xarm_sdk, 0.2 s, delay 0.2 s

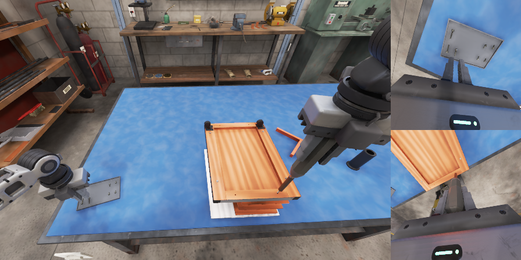R 302 -233 1110, 0 1 -100, -21 -98 0, 29. L 341 394 819, 0 0 -100, 39 -92 0, 12. Base. Head 0 45. Camera 121 0 1364, 71 0 -71, 0 -100 0
right.set_servo_cartesian([302.4, -233.0, 1110.4, -179.7, 0.2, -12.2])
right.set_gripper_position(223)
left.set_servo_cartesian([341.0, 393.9, 819.1, 179.9, 0.0, 22.7])
left.set_gripper_position(92)
base.move(0.0, 0.0, 0.0)
head.move(-0.1, 45.0)

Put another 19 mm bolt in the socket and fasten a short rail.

right.set_servo_cartesian([299.3, -231.9, 1108.3, -180.1, 0.4, -12.3])
right.set_gripper_position(0)
left.set_servo_cartesian([341.1, 393.7, 819.2, 179.9, 0.0, 22.7])
head.move(-0.2, 45.0)
